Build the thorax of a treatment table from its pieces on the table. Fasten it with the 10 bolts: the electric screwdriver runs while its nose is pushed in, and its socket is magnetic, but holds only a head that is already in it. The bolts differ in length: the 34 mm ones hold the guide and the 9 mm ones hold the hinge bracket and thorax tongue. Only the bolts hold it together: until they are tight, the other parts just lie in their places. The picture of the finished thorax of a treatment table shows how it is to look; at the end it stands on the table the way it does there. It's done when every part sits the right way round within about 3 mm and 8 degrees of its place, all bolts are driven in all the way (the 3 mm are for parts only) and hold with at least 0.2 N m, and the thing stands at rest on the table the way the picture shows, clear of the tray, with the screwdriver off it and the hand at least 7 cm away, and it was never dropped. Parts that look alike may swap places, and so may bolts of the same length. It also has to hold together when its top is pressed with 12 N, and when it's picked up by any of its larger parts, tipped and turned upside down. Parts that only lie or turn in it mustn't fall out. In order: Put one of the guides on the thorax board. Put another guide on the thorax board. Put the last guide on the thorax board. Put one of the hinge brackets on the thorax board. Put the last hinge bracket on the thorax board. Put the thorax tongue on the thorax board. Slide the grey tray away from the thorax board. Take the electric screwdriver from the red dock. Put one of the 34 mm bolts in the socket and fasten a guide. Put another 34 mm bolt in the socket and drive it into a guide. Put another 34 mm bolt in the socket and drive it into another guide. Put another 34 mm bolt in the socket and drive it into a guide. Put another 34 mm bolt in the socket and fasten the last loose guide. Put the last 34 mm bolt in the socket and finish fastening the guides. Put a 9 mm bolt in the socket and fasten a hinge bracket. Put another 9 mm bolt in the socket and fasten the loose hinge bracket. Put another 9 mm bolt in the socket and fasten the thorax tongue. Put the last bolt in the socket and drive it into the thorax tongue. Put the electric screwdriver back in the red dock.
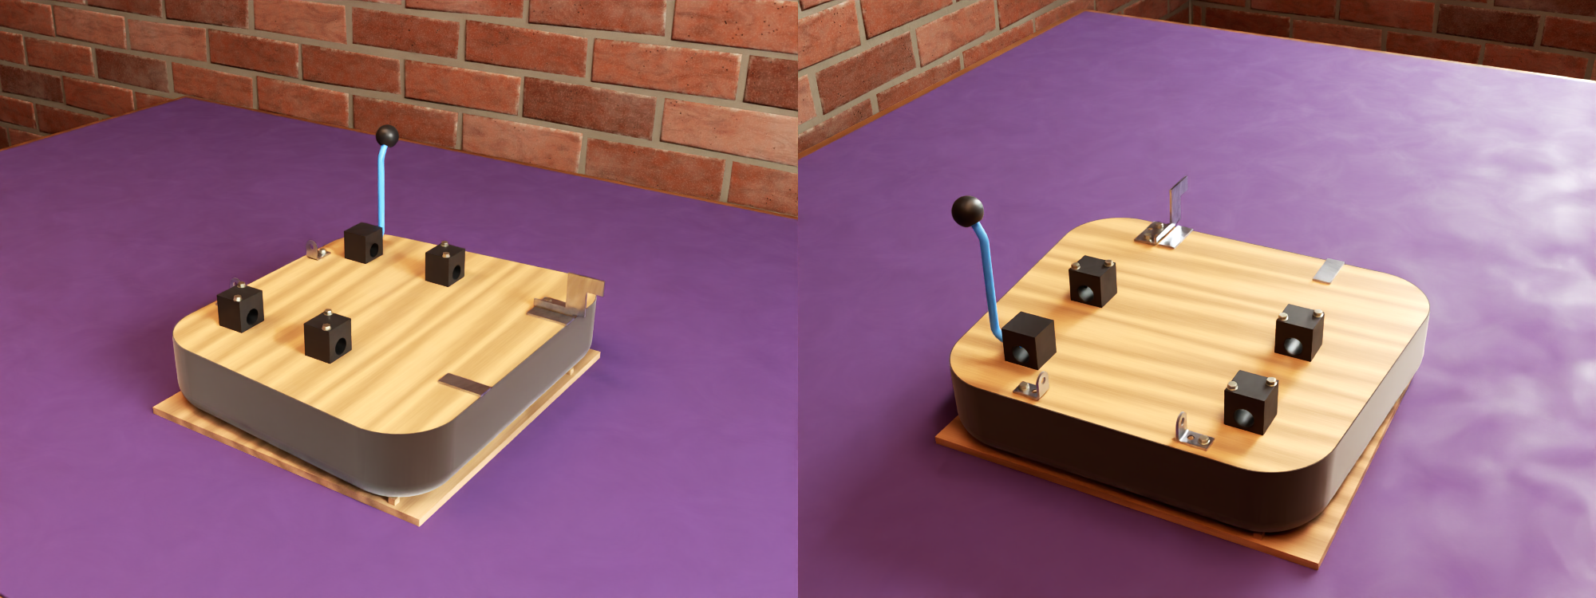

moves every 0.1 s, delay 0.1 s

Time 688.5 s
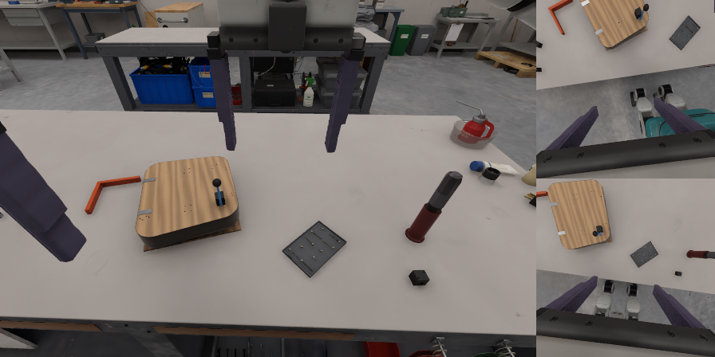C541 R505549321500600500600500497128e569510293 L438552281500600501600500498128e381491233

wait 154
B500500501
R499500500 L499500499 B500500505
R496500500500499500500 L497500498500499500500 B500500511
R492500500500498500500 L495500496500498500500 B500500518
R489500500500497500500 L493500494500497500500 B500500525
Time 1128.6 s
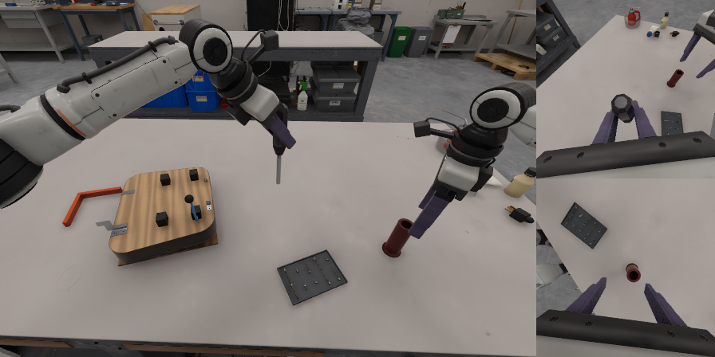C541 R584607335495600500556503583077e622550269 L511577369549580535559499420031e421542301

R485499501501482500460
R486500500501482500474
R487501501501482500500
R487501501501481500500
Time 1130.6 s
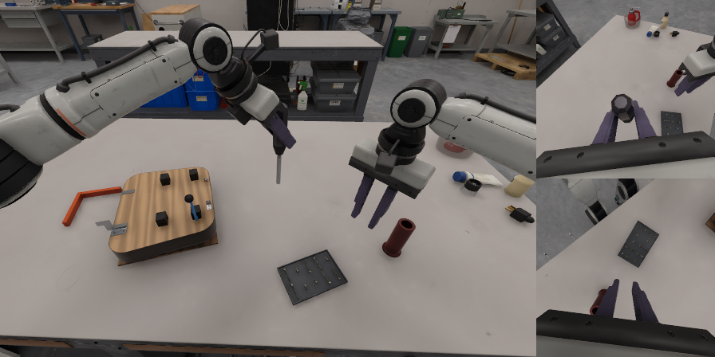C541 R553607335496600499426497567030e608549283 L511577369549580535559499420031e421542301

R487501498501482500500
R488501498501482499500
R489500497500482499500
R489499497500482500500
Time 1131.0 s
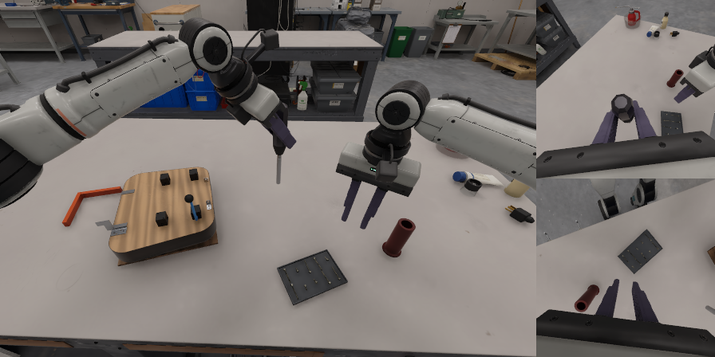C541 R547607334497600499410498543030e605550285 L511577369549580535559499420031e421542301

R488500497501482500500
R487501497501482500500
R488504497501482500500
R489508497500482500500e494500503
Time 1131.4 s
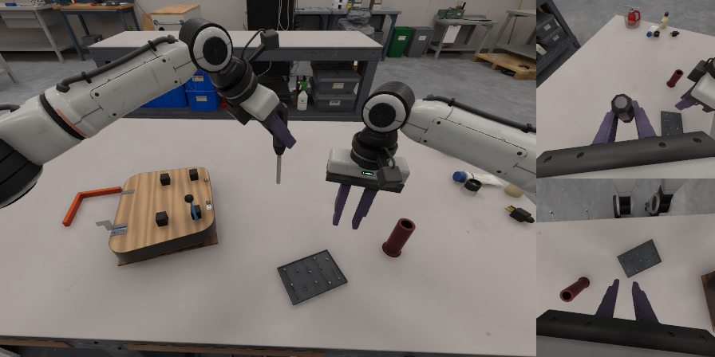C541 R542608333497600500401498516030e602550287 L511577369549580535559499420031e421542301

R489515496500481499500
R488523495501481499500
R488529494501482500500
R489530496500482500500
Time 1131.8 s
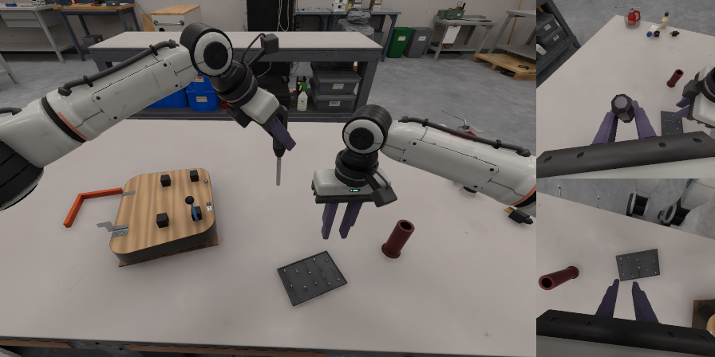C541 R536618330499600500401499487030e599555288 L511578369549580535559499420031e421543301

R490532497500483500500
R491533497501484500500
R494531498501488500500
R496528500500493500500
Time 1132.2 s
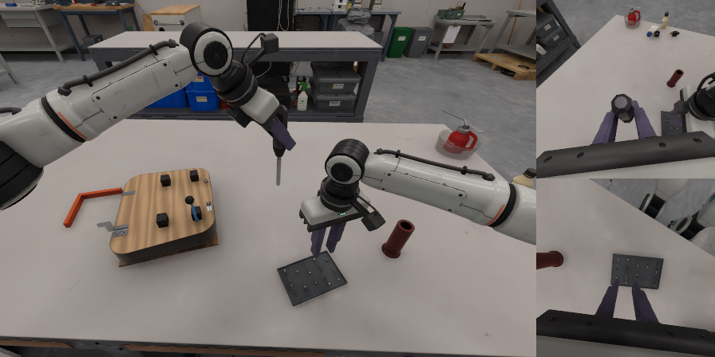C541 R533633329499600499407499464030e596561288 L511578369549580535559499420031e421543301

R498520501500496500500
R500512500
R501506500
hold
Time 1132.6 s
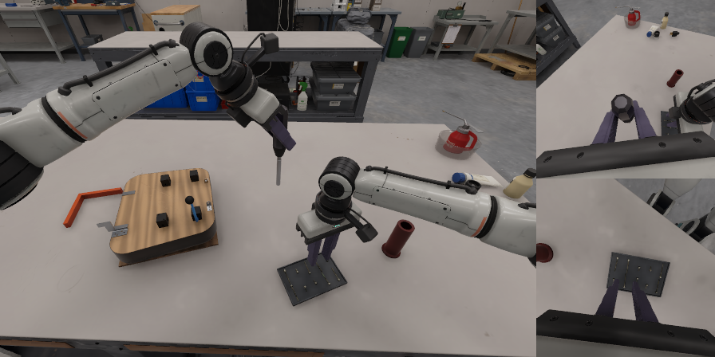C541 R532639329500600499408499461030e595564288 L511578369549580535559499420031e421543301

R500500500
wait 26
R500500500500500500480
R500501500
R500502500500499500500
R501504499
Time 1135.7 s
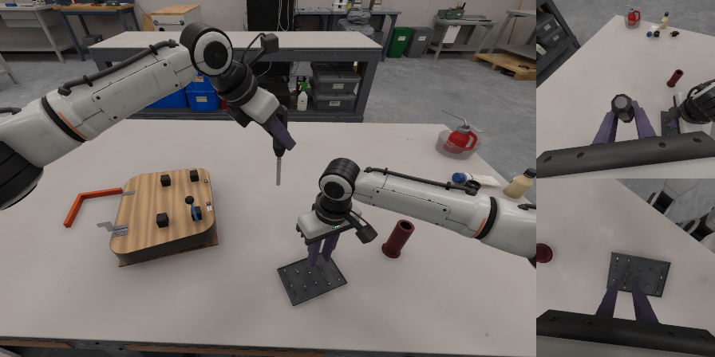C541 R532640329499600499408499461030e595564288 L511578369549580535559499420031e421543301

R501506499501499500500
R501508499
R501508500500499500500
R500508500
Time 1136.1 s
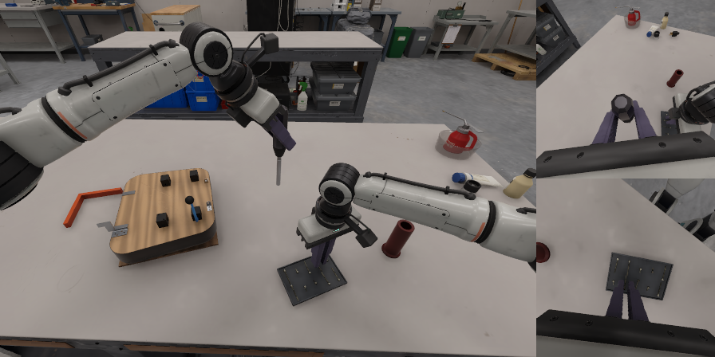C541 R532643329500600500409500459010e595566287 L511578369549580535559499420031e421543301

R500507500500499500500
R500506500
R500505500
R500504499
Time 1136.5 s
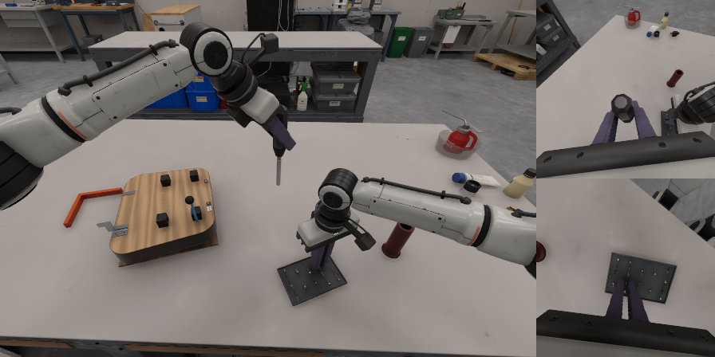C541 R532646329499600500409499458010e594567287 L511578369549580535559499420031e421543301

R500502499
hold
R500501500
hold
R500501500500500500490
hold
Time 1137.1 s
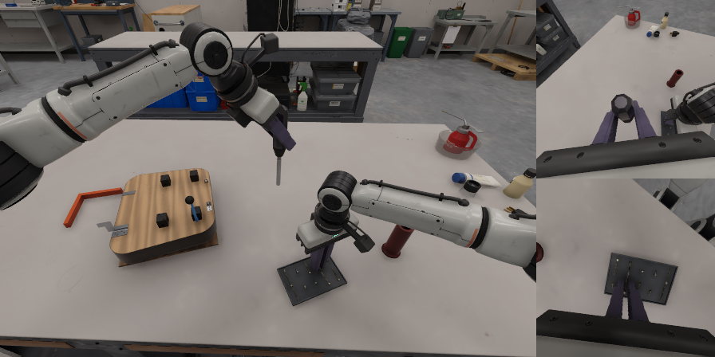C541 R532646329500600500409500458010e594567287 L511578369549580535559499420031e421543301

hold
hold
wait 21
R500499500
R500497500
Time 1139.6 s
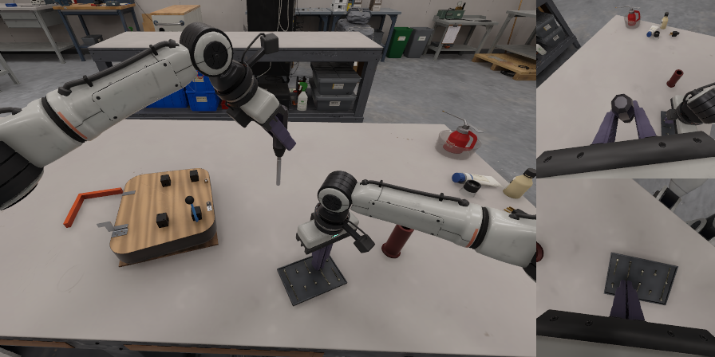C541 R532646329500600500409500458002e594567287 L511578369549580535559499420031e421543301

R500491500
R500485500
R501480502501501499500e503488504
R503479506503502498500
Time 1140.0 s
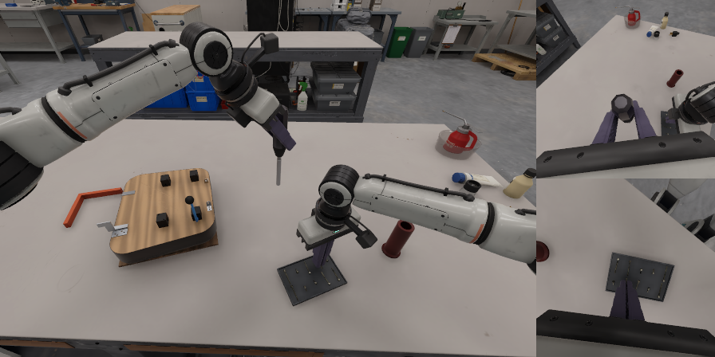C541 R532640330500600501409500459002e595563288 L511577369549580535559499420031e421543301

R508484514507504498500
R511490522511507497500
R513496527513508496500
R514499530515508496500
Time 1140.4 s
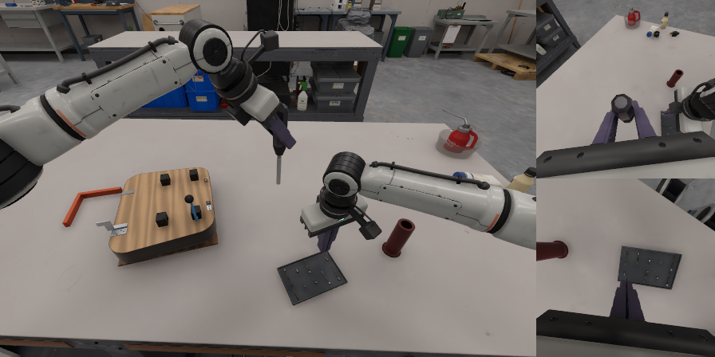C541 R537634338506599515406510468002e597560288 L511577369549580535559499420031e421542301

R514498531517508498500
R513497529517507498500
R511497528517506498500
R510497529518506499500
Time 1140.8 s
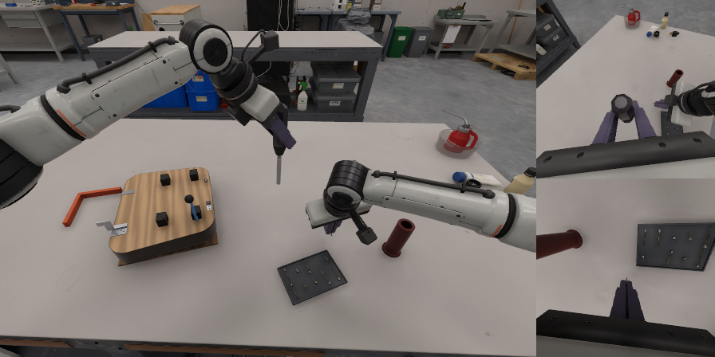C541 R543633352512591539404520483002e598561287 L511577369549580535559499420031e421542301

R510496529518505500500
R510494528518504501500
R506490525518503502500
R502487523518502502500
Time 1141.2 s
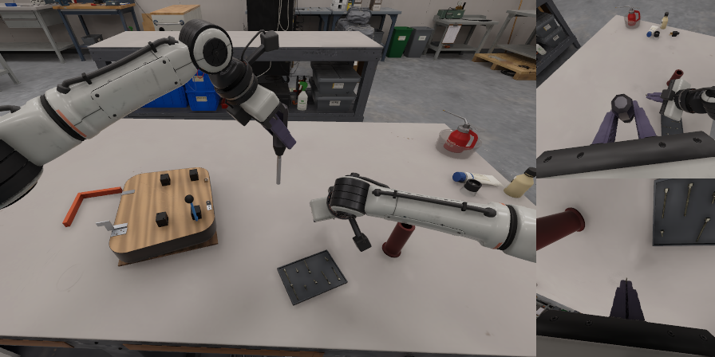C541 R547630364514578561402521495002e601563285 L511577369549580535559499420031e421542301

R501485521518501502500
R500483519518500503500
R498480518518498504500
R494479516518497505500
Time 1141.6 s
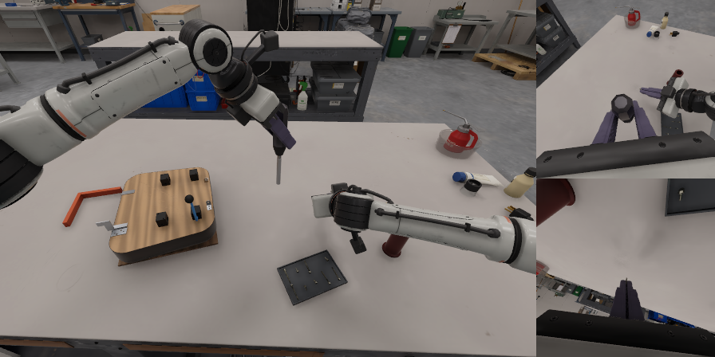C541 R546623373511559580402517500002e603566282 L511577369549580535559499420031e421542301

R490478514517495505500
R487478512516494505500
R485479507516493506500
R483481502515492506500
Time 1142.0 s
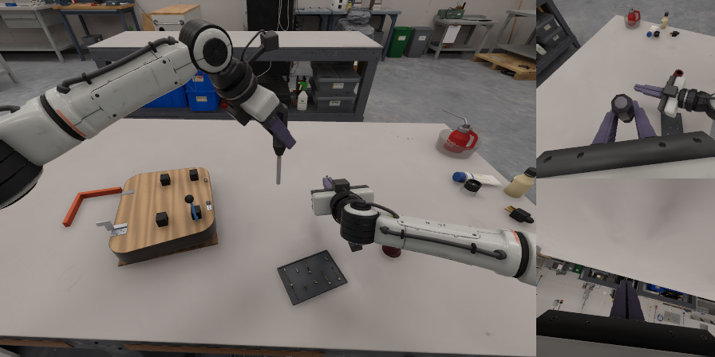C541 R541613378499538593401509495002e605569279 L511577369549580535559499420031e421542301

R481481498514490506500
R478481495513488506500
R476483492511487506500
R476486488510487505500e506504491
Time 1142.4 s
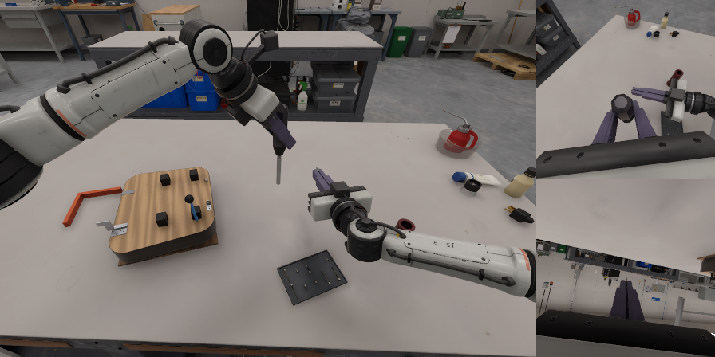C541 R531605376480519596402502479002e608573275 L511577369549580535559499420031e421542301

R474488483509486505500
R472490479508484505500
R473493477506484504500
R473494475505484503500 L500499499
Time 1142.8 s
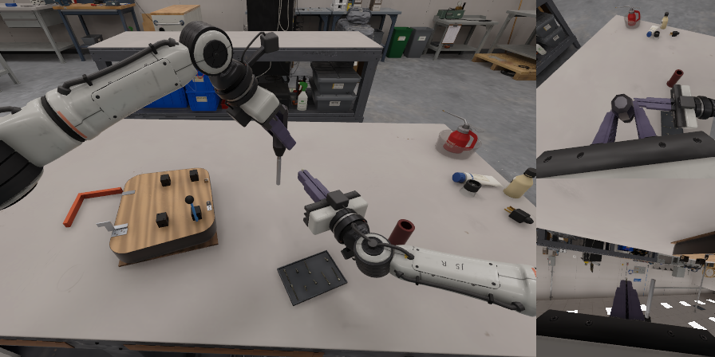C541 R520602367458506590409499458002e610575270 L511578369549580535559499420031e421543301

R472498470504483502500 L499497496500502500500
R473503465503482501500e506504490 L498494489500504500500
R474505462502482501500 L495489477500508501500
R475507460501482501500 L492484467499512501500
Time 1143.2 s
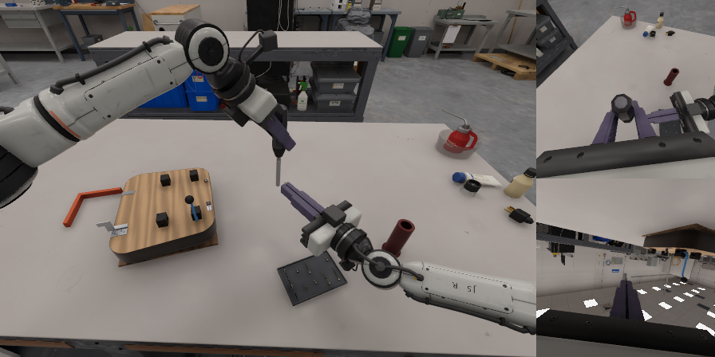C541 R508602352435501576424500435002e613578265 L510575363551580532554500416031e417542300

R479509462501484500500e505501494 L491480460499515500500
R483510467501486499500 L491480457500516500500
R488507477500490500500 L491482458500515500500
R494504487500495500500 L493486463500513499500
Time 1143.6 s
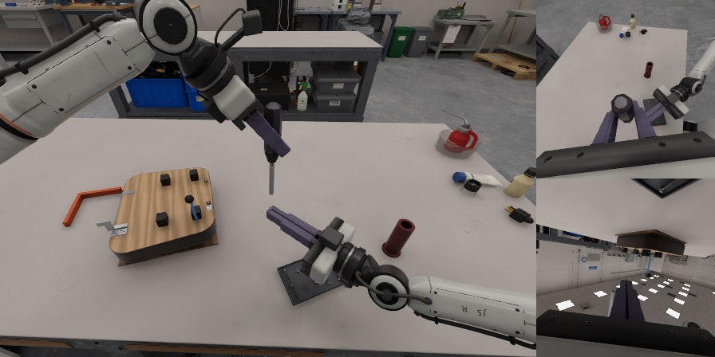C541 R500606338421500561439500421002e615577264 L507567345556580520534500406031e409541296

R497502495 L495495475499510499500e488500494
R499500499500499500500e499499501 L497503486499506500500
L499505494500503500500
L500504498
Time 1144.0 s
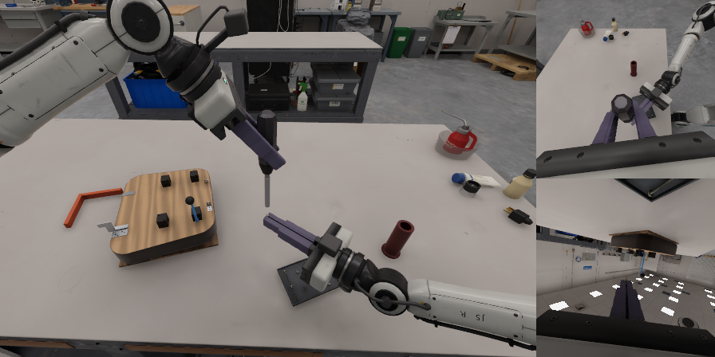C541 R499607336420501560440500420002e615577264 L505568338559580514524499403031e405543295

hold
hold
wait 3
R500500500500500500509
hold
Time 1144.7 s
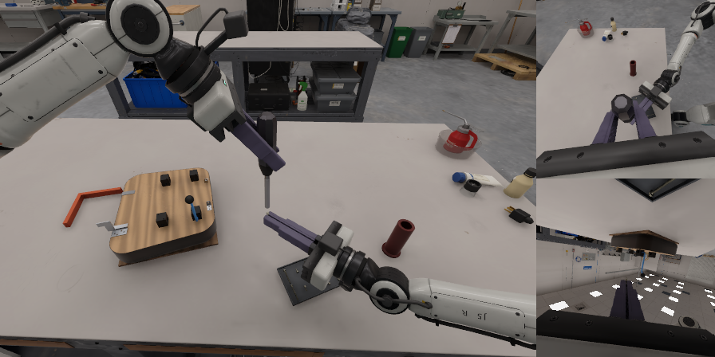C541 R500607337420501560440500420002e615577264 L505568338559580514524499403031e405543295

hold
hold
hold
R500500500500500500509
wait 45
L500501499
L500507499
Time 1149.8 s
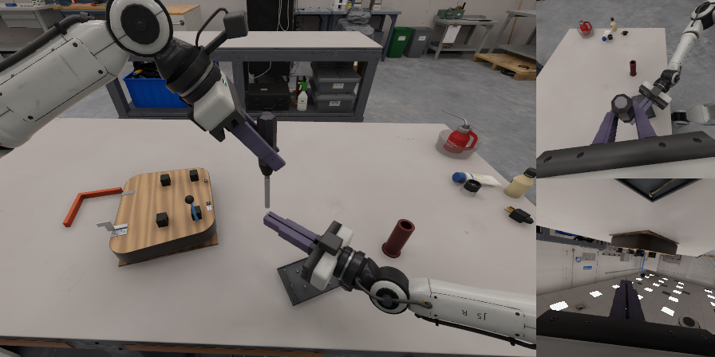C541 R500607337420501560440500420002e615577264 L505568338559580514524499403031e405544295

L500512499
L500512500
L500509500
L499505500
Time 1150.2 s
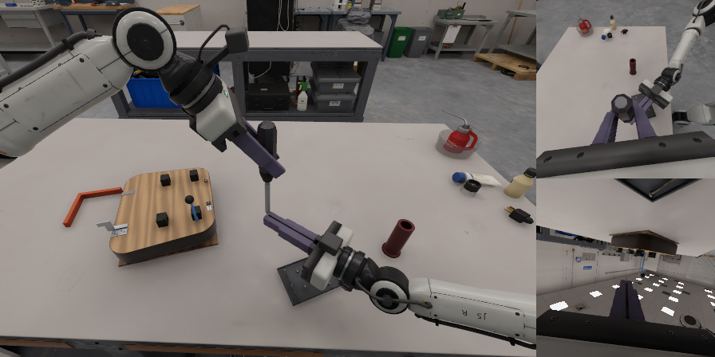C541 R500607337420501560440500420003e615577264 L505573338559580514524499403031e404546294

L499504501
L499504500e498499499
hold
hold
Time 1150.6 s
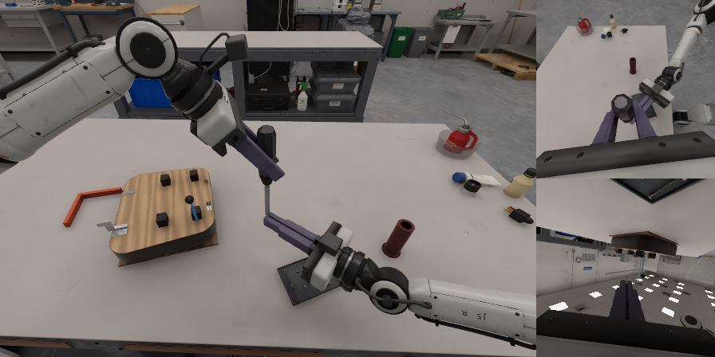C541 R500608337420501560440500420003e615577264 L505574338559579514524499403031e404546294

R500497500501500501500 L501501500
hold
hold
L501502500
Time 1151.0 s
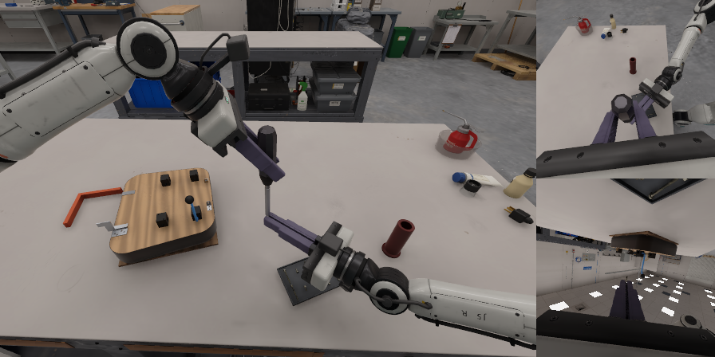C541 R500607337420501560440500420003e615577264 L505574338559580514524499403031e404546294

hold
L500501501
L500501501500498500500
L499501501500492500500
L499502501500485500500
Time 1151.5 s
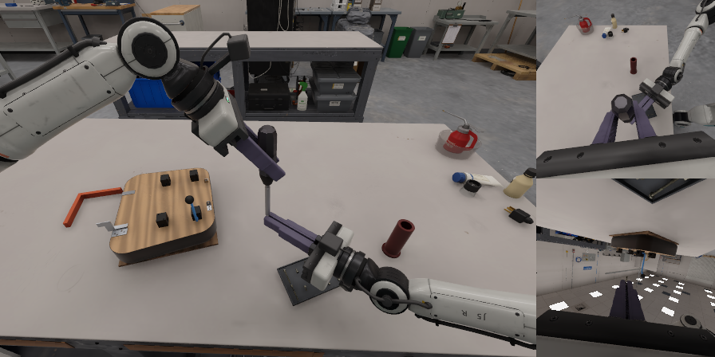C541 R500607337420501560440500420003e615577264 L505574338558580517529499404031e404546294

L499502502500482500500
L499502502500482500500
L499502502500482499500
L498501502500482499500
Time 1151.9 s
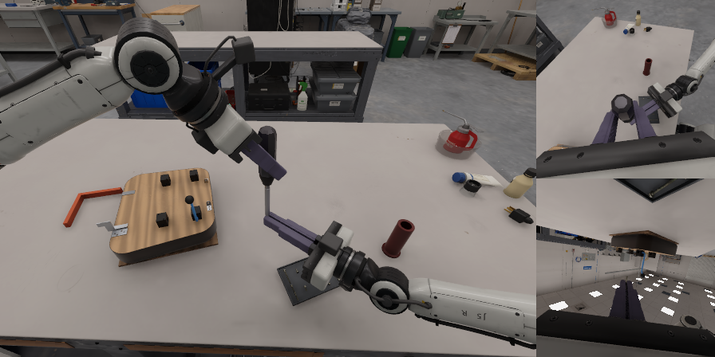C541 R500607337420501560440500420002e615577264 L505574339551579533554500416031e403544293

L498501502500482500500
L499501502500482500500e507492504
L499501501500482500500
L498501501499482500500
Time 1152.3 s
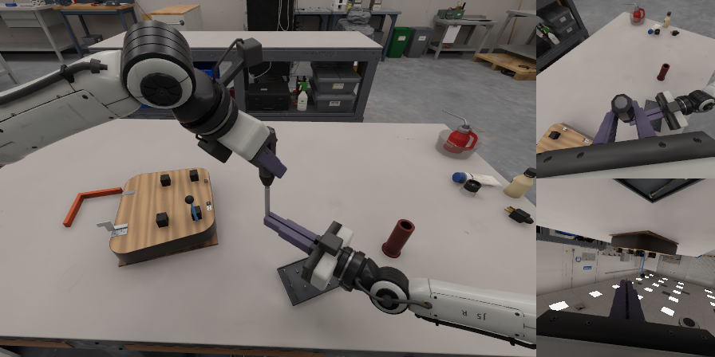C541 R500607337420501560440501420002e615577264 L504574340540579546575500434031e406541295

L498501501499482500500
L498501502500482500500
L498501501500482500500
L497500501500482500500
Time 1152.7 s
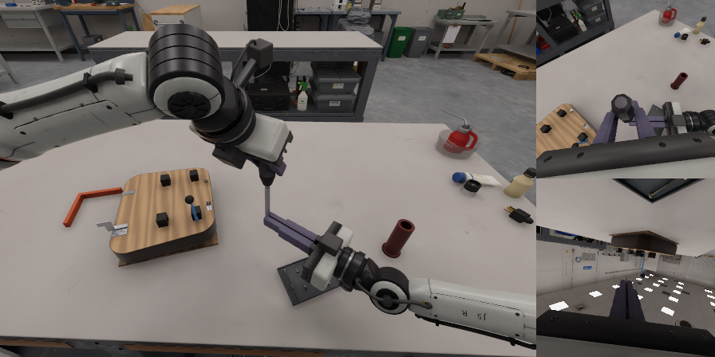C541 R500607337420501560440501420003e615577264 L502574341526579555591500458031e412539298

L497501501500482500500
L497501501499482500500
L497501501500482500500e519493505
L497501500500482500500
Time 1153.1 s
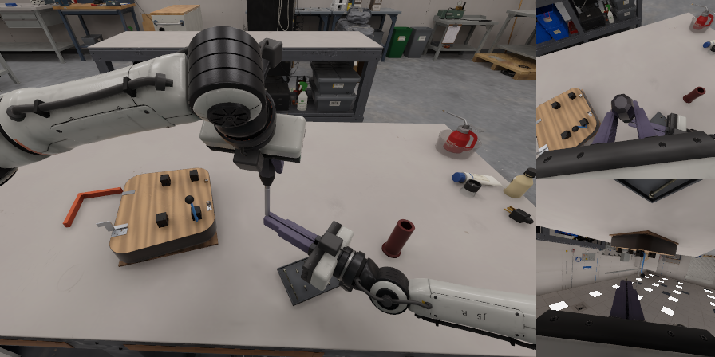C541 R500607337420501560440501420002e615577264 L501574341510579560599499484031e421535301

L497500500500482500500
L498501500500485500500e517489503
L500501500500495500500
L501500500500504500500e493492498
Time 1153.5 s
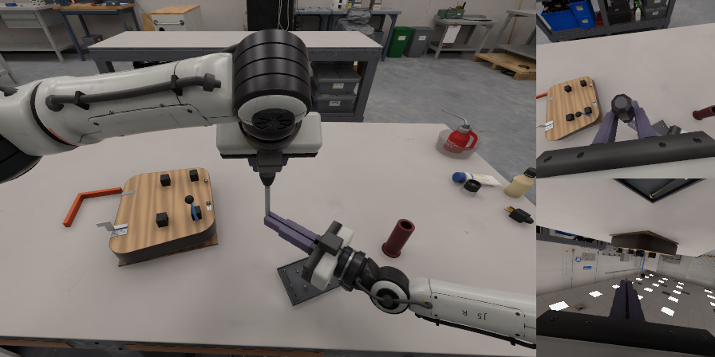C541 R500608337420500560440501420002e614577264 L500574342498579561600499504031e427533302

L501501500500505500500
hold
hold
hold
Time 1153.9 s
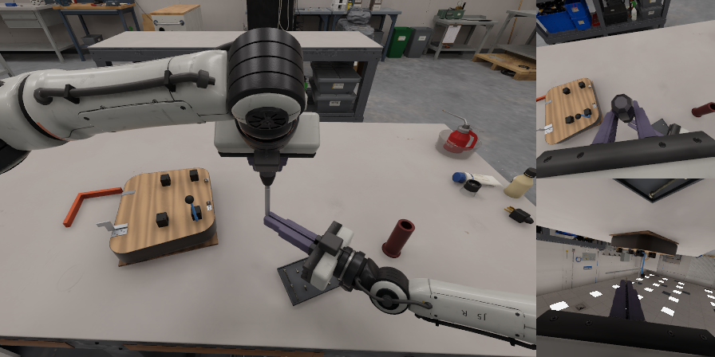C541 R500607337420501560440501420002e615577264 L500574341501579561600500500031e426531301

L500501500
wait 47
R499499500500500500514
R499499500500500500512
hold
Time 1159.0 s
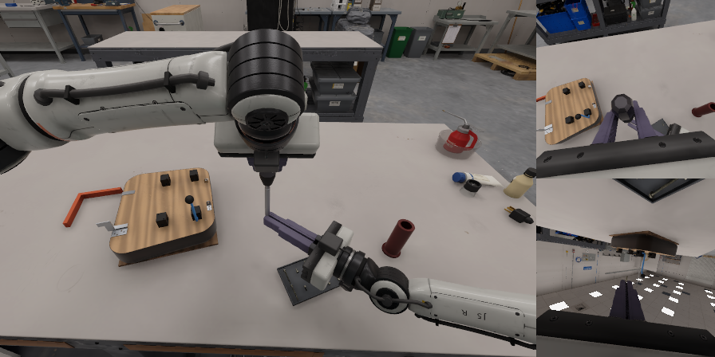C541 R500607337420501560440500420008e615577264 L500574342501579561600500500031e426531301

R500499499
hold
R503502498500500500500
R505502496 L499498500
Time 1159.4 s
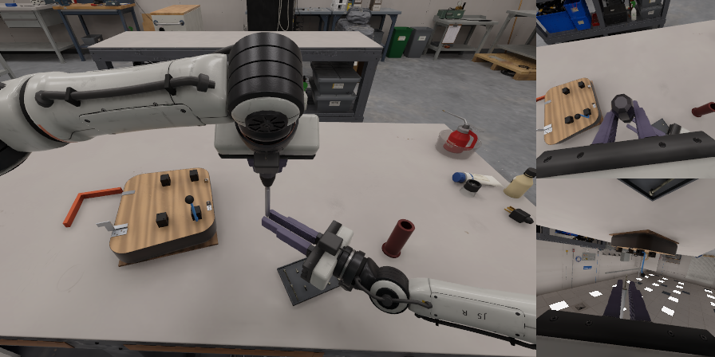C541 R500607336420500560440501420014e615577264 L500575342501579561600499500031e426531301

R509502493499500499500 L497498503
R513502490497500498500 L493498507
R513505490494500496500 L484499516
R510507490491500494500 L476500525
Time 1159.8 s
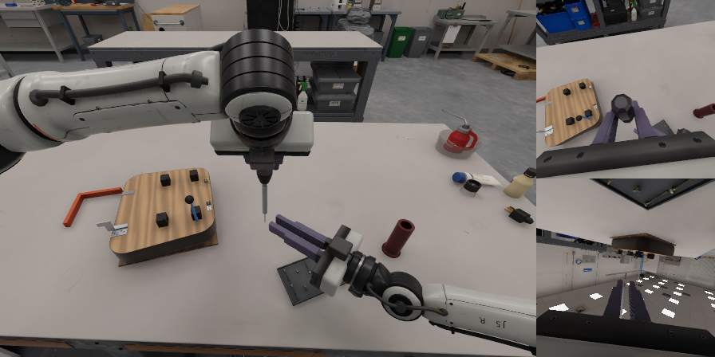C541 R505608333420506560440499420014e619574260 L496574345501579561600499500031e422532301

R505508491489501493500e509484500 L472501529
R502509492488501492500 L471501530500501500500
R502510493486501491500 L470499530
R502512494485501490500 L469499530e480500492
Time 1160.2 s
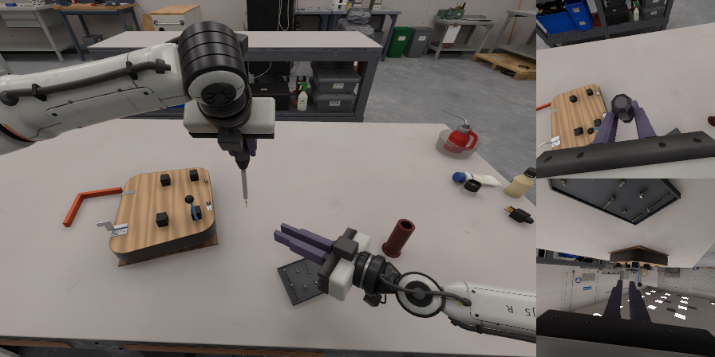C541 R507612329423526558438491422014e622564263 L484575359501579561600499498031e412534297

R503513494485501489500 L468500530
R504513493484502489508 L467501531
R504512493484503489500 L467501533
R504512494485504489515 L469501534
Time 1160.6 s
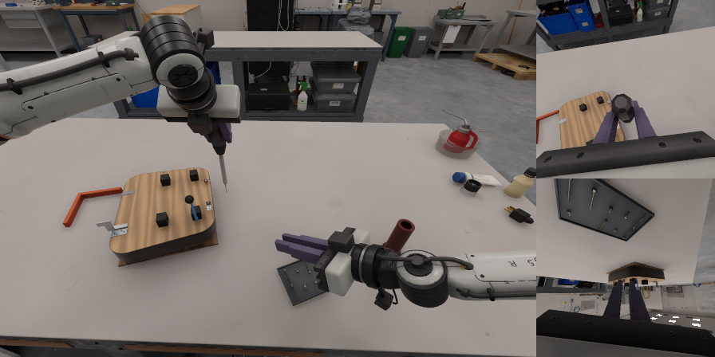C541 R508617326431551551434484427014e617544275 L469576373501579561600499499031e405536294

R503512493485504489500 L469499533
R503511492485504488500 L469497532
R504510492486504488500 L468497531e497499498
R505510491486504488500 L467499530500501500500
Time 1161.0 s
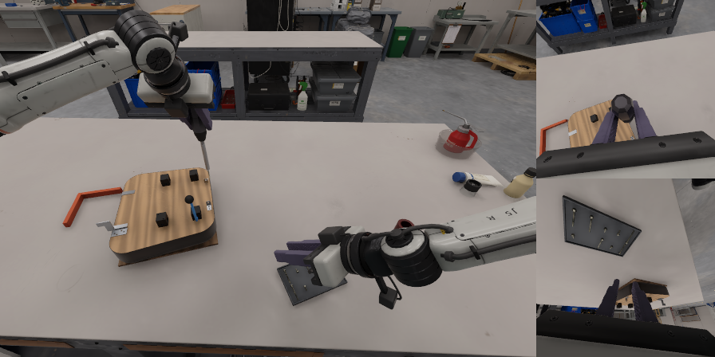C541 R509622323444572541427481435029e602523285 L455576388501580561600499499031e403536294

R505510491486505488500 L470499529
R505510491487506488500e453465508 L475499526501500500500
R505509491488505489500e464478505 L483500518
R504507491489504490500e471485503 L492501509
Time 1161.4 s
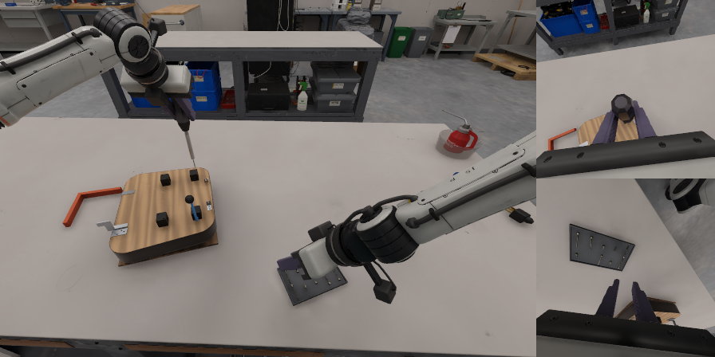C541 R512627319461587529419482444029e584509289 L443576399502580561600499498031e405537294

R502504494493503493500 L499510503
R500502496496502496500e487495501 L501518501
R500501498 L501514500
hold
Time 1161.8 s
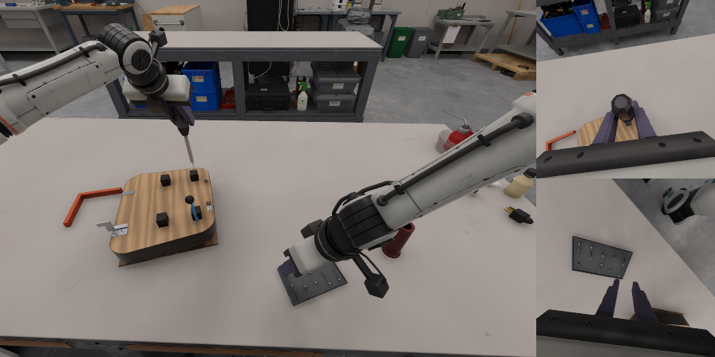C541 R512628318468592524416484448029e578506289 L443582400502579561600499498031e405540294

hold
L500498499
R500500500
hold
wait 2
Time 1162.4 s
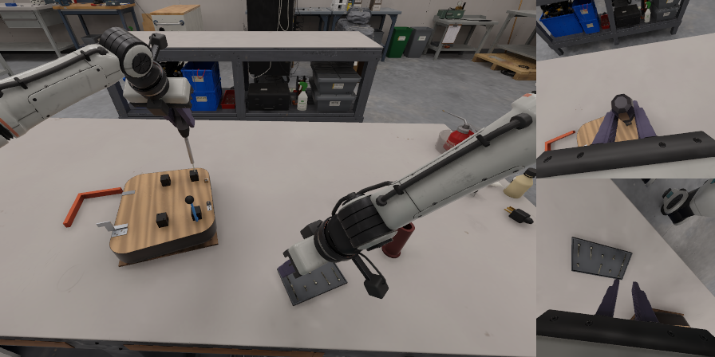C541 R512628317468592524416484448029e578506289 L443582400502579561600499498031e405540294

hold
hold
hold
hold
hold
